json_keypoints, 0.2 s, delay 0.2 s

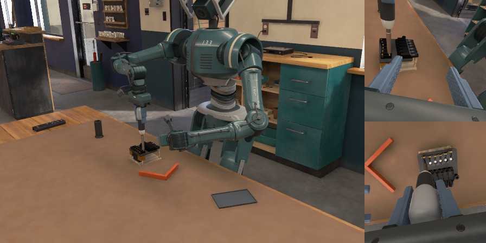R 414 -56 215, 0 0 -100, 2 -100 0, 35. L 377 90 159, -38 -87 -32, -92 40 0, 70. Base. Camera 1211 1233 722, -59 -74 -33, -77 63 -3
{"right": {"points": [413.7, -55.7, 334.6, 412.9, -28.2, 214.7, 414.2, -82.8, 214.6]}, "left": {"points": [422.7, 193.7, 196.8, 335.8, 107.7, 158.6, 418.0, 71.5, 158.6]}, "base": [0.0, 0.0, 0.000]}

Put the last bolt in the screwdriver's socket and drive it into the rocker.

{"right": {"points": [413.2, -54.4, 328.6, 413.1, -44.1, 208.6, 413.5, -64.4, 208.6]}, "left": {"points": [422.6, 193.8, 196.6, 335.7, 107.7, 158.6, 417.9, 71.5, 158.7]}, "base": [0.1, 0.0, 0.000]}
